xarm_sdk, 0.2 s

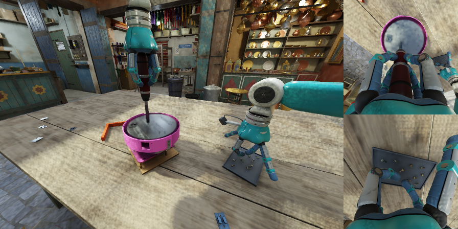R 490 -196 35, 0 0 -100, 36 -93 0, 8, tips 0 -11 111, 96 0 108, 0 10 111, -93 0 112. L 502 136 267, 0 1 -100, 97 -23 0, 22, tips 0 18 123, 18 0 122, 0 -18 122, -18 0 122. Base. Head 7 25. Camera 168 12 322, 90 11 -42, 13 -99 0
right.set_servo_cartesian([490.0, -195.6, 35.0, 179.8, 0.1, 21.1])
right.set_gripper_position(52)
right.move_thumb(0.0, -10.6, 111.2)
right.move_index(96.2, 0.0, 108.5)
right.move_middle(0.0, 10.5, 111.5)
right.move_ring(-92.5, 0.0, 111.8)
left.set_servo_cartesian([501.9, 135.6, 266.9, 180.0, -0.4, 76.4])
left.set_gripper_position(150)
left.move_thumb(0.0, 17.5, 122.7)
left.move_index(17.7, 0.0, 122.2)
left.move_middle(0.0, -18.2, 122.4)
left.move_ring(-18.2, 0.0, 122.4)
base.move(0.0, 0.0, 0.0)
head.move(7.3, 25.0)

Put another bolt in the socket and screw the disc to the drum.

right.set_servo_cartesian([489.9, -195.6, 35.0, 179.8, 0.1, 21.1])
right.set_gripper_position(51)
right.move_thumb(0.0, -10.9, 111.2)
right.move_index(96.3, 0.0, 108.4)
right.move_middle(0.0, 10.0, 111.3)
right.move_ring(-96.1, 0.0, 108.4)
left.set_servo_cartesian([501.9, 135.4, 264.9, 180.0, -0.3, 76.4])
left.set_gripper_position(50)
left.move_thumb(-1.0, -4.5, 109.7)
left.move_index(-14.3, -4.0, 98.3)
left.move_middle(-4.0, 16.8, 96.4)
left.move_ring(16.8, -4.0, 96.4)
base.move(-0.2, 0.0, 0.0)
